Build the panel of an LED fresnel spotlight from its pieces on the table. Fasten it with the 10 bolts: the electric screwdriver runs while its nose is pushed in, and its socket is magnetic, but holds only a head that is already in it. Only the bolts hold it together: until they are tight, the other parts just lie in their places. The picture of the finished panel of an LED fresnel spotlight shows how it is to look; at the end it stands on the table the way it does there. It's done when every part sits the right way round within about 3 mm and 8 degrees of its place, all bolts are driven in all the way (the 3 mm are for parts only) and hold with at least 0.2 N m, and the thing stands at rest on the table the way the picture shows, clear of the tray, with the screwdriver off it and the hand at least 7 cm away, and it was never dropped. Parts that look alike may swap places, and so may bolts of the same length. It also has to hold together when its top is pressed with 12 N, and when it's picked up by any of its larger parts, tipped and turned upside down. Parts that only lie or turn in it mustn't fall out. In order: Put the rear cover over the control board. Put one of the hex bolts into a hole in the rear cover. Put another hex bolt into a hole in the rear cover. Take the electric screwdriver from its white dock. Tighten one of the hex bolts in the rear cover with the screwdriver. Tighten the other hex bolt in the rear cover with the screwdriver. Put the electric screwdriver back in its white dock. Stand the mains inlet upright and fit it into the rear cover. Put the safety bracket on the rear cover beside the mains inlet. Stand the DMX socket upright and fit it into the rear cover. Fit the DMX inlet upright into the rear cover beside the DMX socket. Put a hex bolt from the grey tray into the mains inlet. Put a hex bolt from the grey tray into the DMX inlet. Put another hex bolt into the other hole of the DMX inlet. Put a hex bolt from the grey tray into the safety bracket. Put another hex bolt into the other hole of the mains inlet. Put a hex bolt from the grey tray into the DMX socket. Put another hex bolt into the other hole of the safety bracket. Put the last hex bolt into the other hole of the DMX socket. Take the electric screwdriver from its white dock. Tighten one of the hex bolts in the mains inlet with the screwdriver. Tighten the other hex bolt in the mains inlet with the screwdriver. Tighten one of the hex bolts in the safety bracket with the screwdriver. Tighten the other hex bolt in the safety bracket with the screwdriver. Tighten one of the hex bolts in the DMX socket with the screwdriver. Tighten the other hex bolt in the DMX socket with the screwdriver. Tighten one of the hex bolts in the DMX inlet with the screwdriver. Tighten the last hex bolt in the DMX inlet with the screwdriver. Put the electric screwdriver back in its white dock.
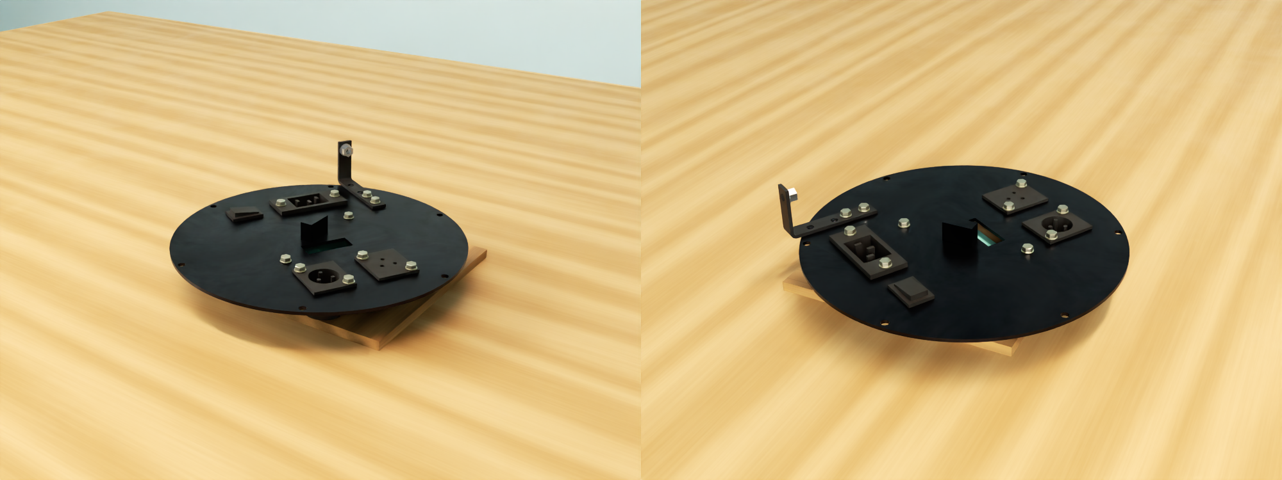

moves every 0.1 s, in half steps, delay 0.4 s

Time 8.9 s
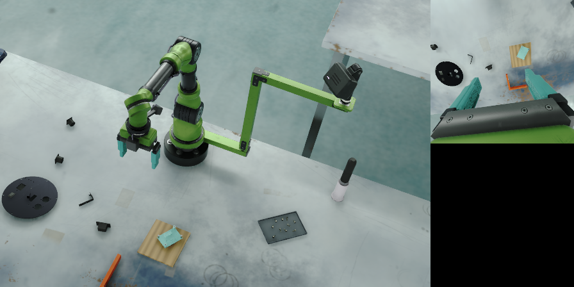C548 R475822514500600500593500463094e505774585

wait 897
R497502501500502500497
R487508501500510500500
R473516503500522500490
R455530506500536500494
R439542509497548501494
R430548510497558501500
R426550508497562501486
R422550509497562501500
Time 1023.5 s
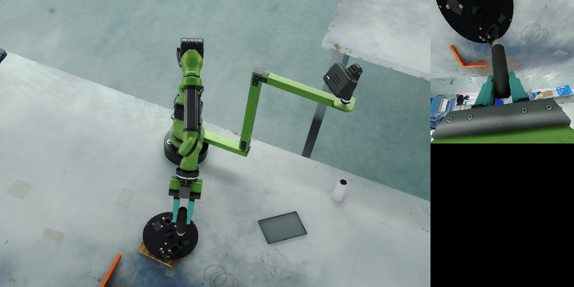C548 R509855482495581442600501492031e509773585

hold
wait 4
R499522502
R499518502
R499512502
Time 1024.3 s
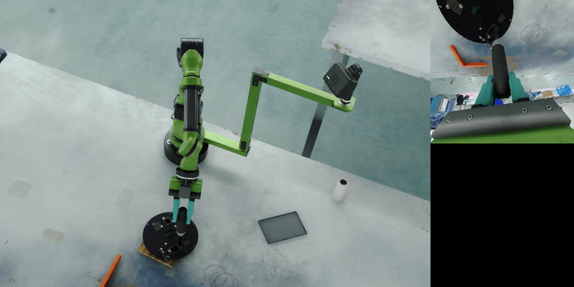C548 R509855482495581442600501492031e509773585

R502506501
R502500501
R502496501
R500494500
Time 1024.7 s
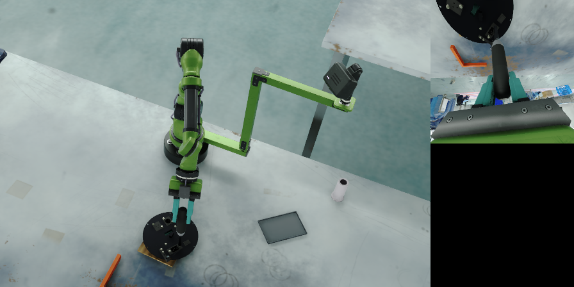C548 R509855482495581442600500492031e509773585

R500492500
R500488500
R495488502
R489492506
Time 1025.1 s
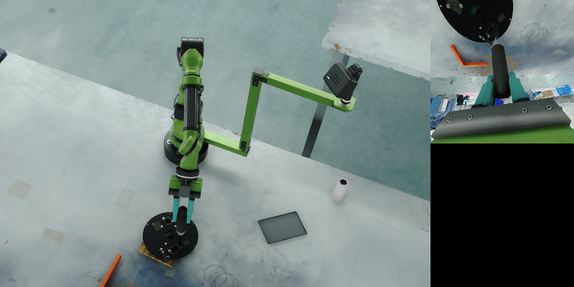C548 R509854482495581442600500491031e509773586

R485494511
R487494512
R491496507
hold
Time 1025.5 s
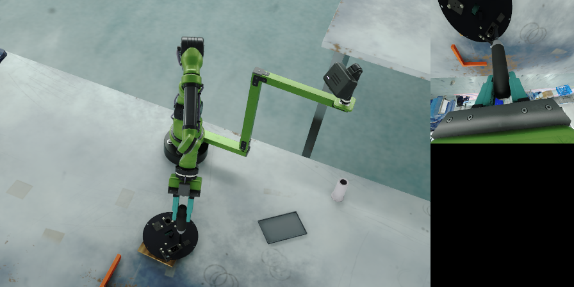C548 R509852483496582442600499491031e509773587

hold
hold
hold
hold
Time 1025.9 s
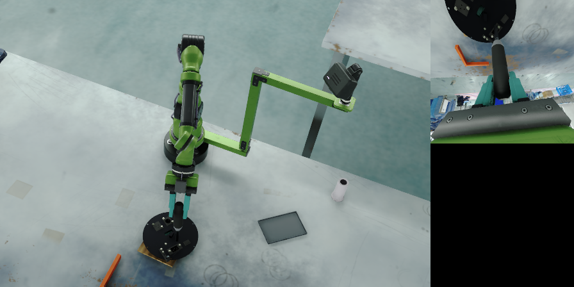C548 R506851485495582442600499491031e510773589

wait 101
R499498502498500499500
R496500505494500493500
R493500508489500489500
R489502511485500488500
R489504511487500489500
R493506508493500491500
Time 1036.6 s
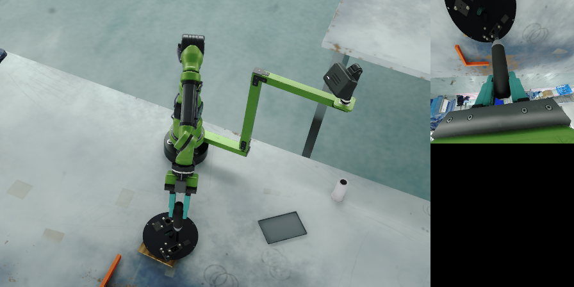C548 R506851485496581442600499491031e510773589

R497502503496502494500
R499500502
hold
hold
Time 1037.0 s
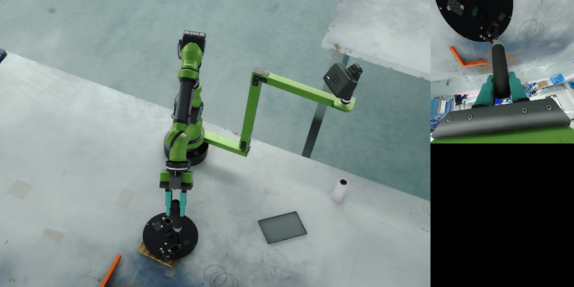C548 R504852487502576435599490492031e510773593

hold
hold
hold
hold
hold
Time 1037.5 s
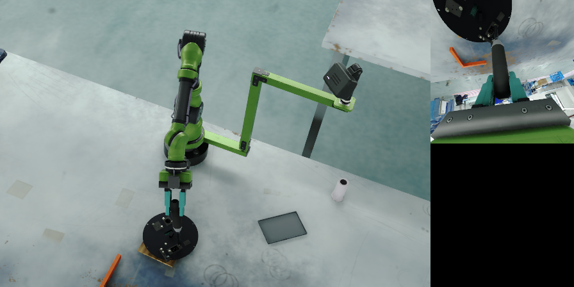C548 R504853487504574433599487491031e510773593

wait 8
R501498498
R501498496502500501500
hold
hold
hold
hold
hold
hold
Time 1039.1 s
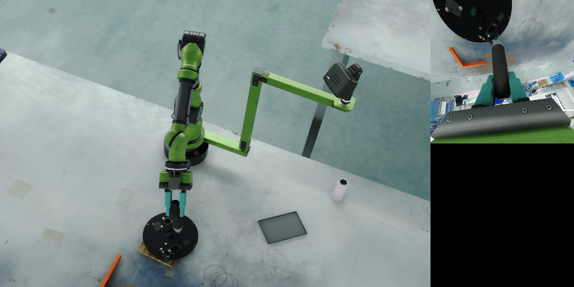C548 R504853487503575434599488491031e510773593

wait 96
R500500500
R500504500
R500506500
R500506500
hold
R500502500
hold
